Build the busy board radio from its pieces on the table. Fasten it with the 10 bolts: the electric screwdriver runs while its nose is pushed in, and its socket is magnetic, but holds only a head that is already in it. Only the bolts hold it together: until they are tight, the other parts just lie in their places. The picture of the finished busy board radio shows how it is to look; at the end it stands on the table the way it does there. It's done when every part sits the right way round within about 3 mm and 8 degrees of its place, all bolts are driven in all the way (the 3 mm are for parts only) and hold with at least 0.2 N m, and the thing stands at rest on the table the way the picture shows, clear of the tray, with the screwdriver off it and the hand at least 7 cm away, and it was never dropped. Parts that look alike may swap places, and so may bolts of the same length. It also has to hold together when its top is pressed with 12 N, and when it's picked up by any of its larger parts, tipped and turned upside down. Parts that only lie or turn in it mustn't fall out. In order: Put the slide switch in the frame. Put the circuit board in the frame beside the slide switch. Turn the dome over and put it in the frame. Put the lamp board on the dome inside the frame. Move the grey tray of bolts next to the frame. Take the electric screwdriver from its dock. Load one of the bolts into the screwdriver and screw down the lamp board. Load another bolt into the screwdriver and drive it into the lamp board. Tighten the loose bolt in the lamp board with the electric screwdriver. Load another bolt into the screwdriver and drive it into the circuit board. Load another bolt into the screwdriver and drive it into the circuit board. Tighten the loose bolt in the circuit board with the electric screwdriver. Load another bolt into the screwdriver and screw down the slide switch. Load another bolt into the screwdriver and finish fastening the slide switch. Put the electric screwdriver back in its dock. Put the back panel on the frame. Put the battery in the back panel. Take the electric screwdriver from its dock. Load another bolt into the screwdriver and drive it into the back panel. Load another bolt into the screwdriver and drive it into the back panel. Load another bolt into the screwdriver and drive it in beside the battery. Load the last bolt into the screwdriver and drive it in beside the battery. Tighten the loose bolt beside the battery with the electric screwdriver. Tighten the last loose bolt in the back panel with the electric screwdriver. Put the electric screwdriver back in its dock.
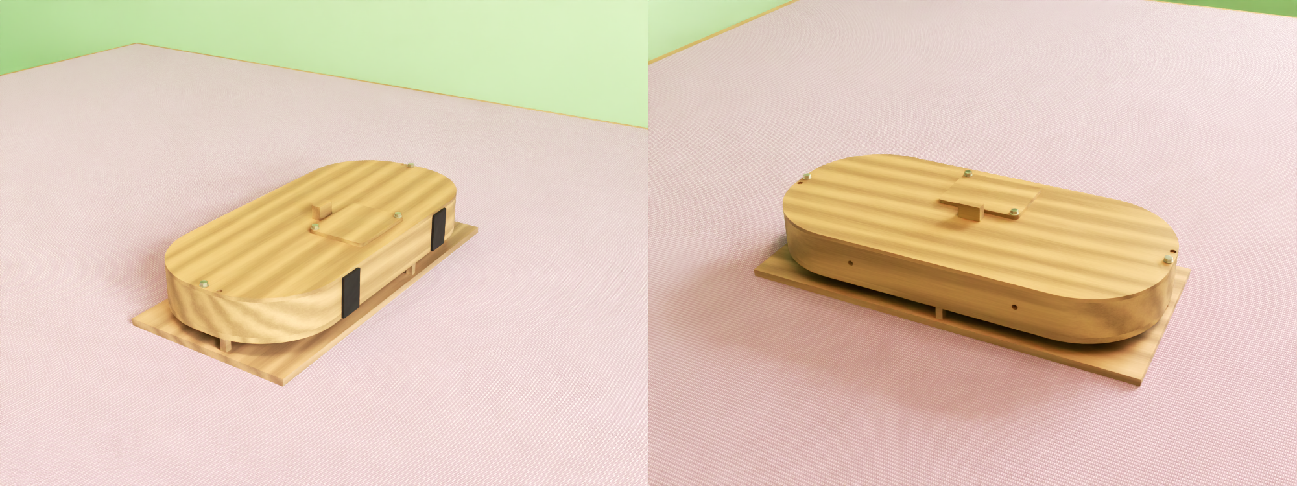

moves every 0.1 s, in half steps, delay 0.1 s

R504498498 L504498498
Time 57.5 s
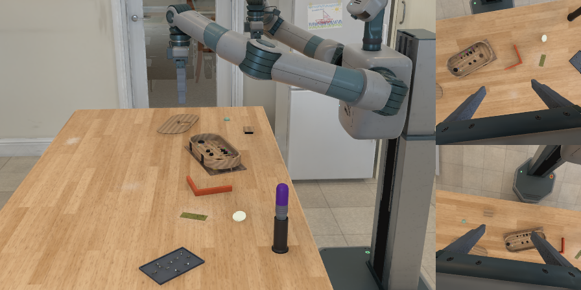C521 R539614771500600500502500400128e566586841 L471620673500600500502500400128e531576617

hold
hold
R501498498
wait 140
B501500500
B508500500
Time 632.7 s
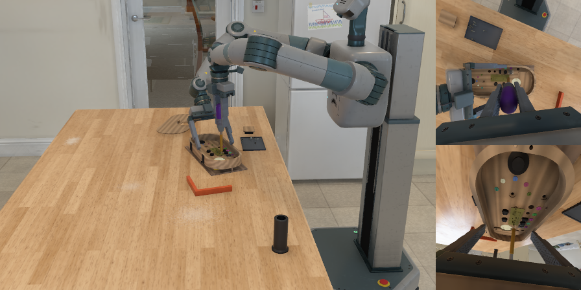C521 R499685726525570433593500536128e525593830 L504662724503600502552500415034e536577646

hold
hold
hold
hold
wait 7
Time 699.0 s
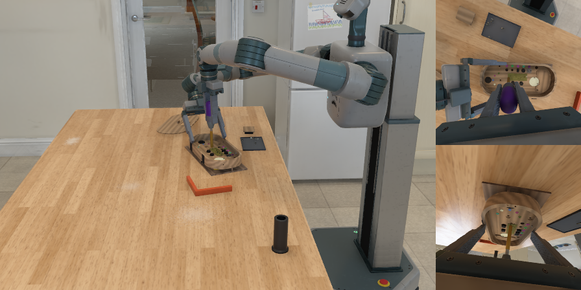C521 R492685744525570433593500536127e534635850 L495665741504600503552500415034e529582664

hold
hold
hold
hold
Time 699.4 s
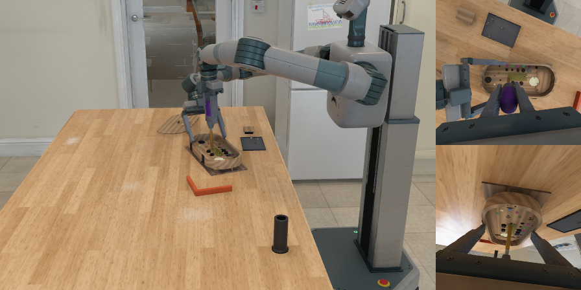C521 R492685744525570433593500536127e534635851 L494665741504600503552500415034e529582664

hold
hold
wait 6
L500498500
L498498499
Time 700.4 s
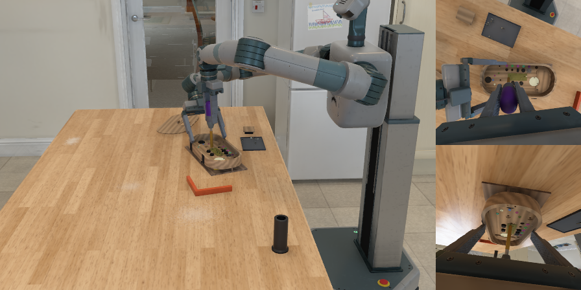C521 R492685744525570433593500536127e534635851 L494665741504600503552500415034e529581664

L499498497
R501498498 L503498495
L507498495
L508498498
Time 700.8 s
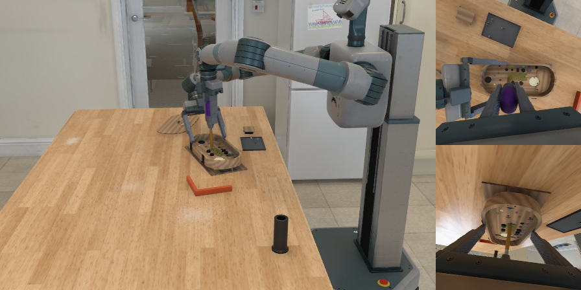C521 R492685744525570433593500536127e534635851 L494665741504600503552500415034e529582664

L509498500
L507498504
L504498505
L501498505
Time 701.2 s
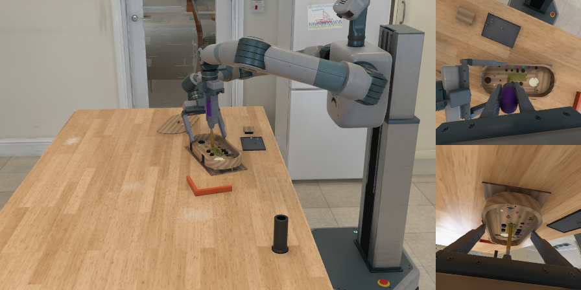C521 R491685744525570433593500536127e534635850 L495665741504600503552500415034e529581663

L500496504
L497496501
L498498496
L499498495
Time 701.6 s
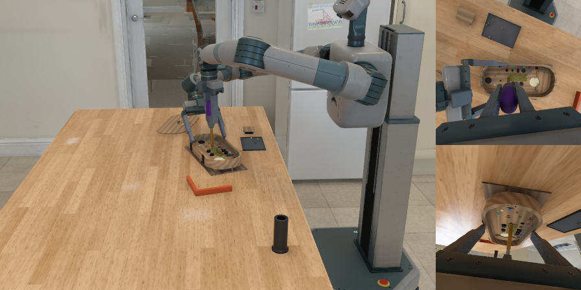C521 R491685744525570433593500536127e534635850 L495665741504600502552499415034e529582665

L501498494
L503498495
L505498496
hold
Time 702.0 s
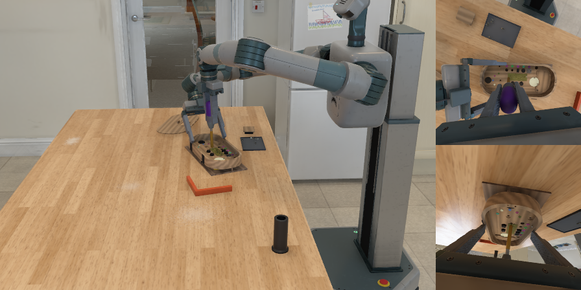C521 R491685744525570433593500536127e534635850 L495665741504600503552500415034e529582664

L505498499
L504498500
L503498502
L501498503
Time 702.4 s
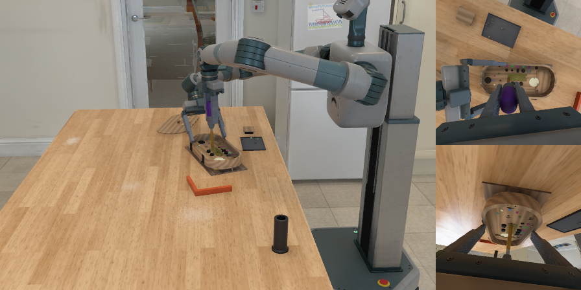C521 R491685744525570433593500536127e534635850 L495665741504600503553501415034e529582663

L499498502
hold
L498496499
L499496497
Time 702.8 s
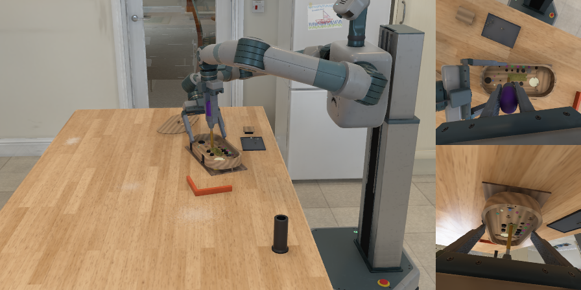C521 R491685744525570433593500536127e534635850 L495665741504600502552499415034e529582664

hold
L502498497
L504498498
hold
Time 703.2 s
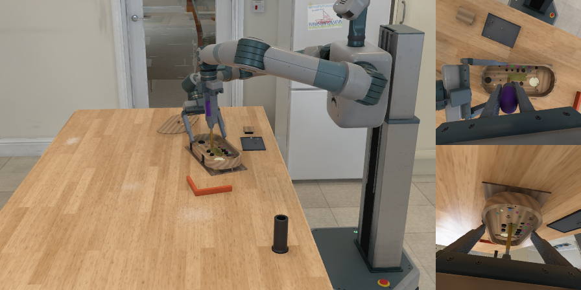C521 R491685744525570433593500536127e534635850 L495665741504600503552500415034e529582664

L503502499
L502502501
L502506501
L503506499
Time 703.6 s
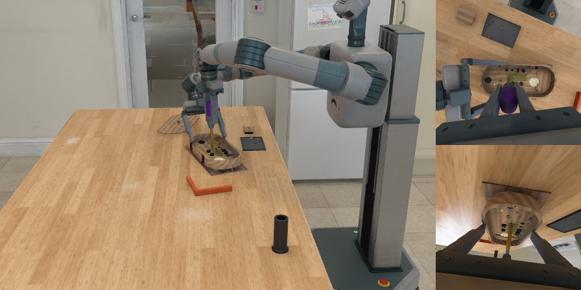C521 R492685744525570433593500536127e534635850 L495665741504600502553500415034e529582664

hold
L501506498
hold
hold
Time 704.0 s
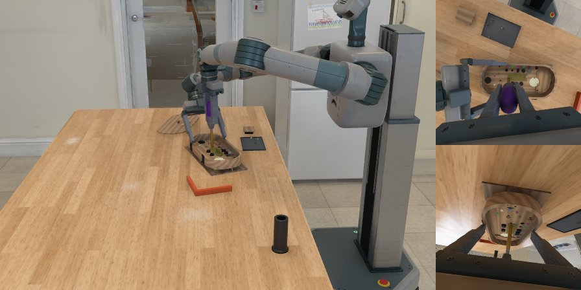C521 R492685744525570433593500536127e534635850 L495665741504600503552500415034e529582664

hold
hold
hold
L501506498
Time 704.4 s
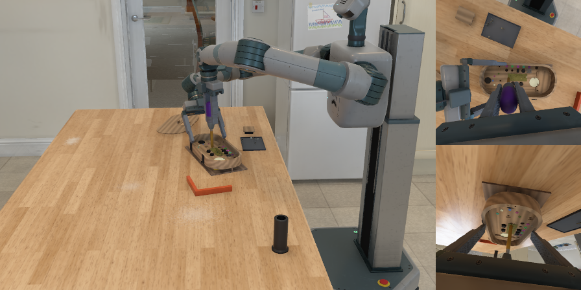C521 R492685744525570433593500536127e534635850 L495665741504600502552500415034e529582664

hold
hold
L503506499
hold
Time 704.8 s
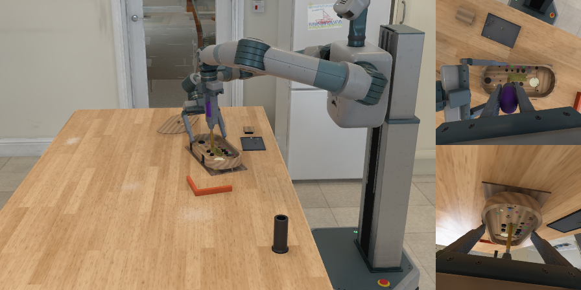C521 R492685744525570433593500536127e534635850 L495666741504600503552500415034e529583664

hold
hold
L501506498
hold
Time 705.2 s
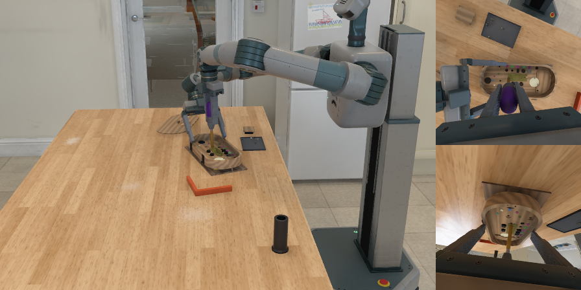C521 R492685744525570433593500536127e534635850 L495666741504600502553500415034e529582664

hold
L500506500
hold
hold
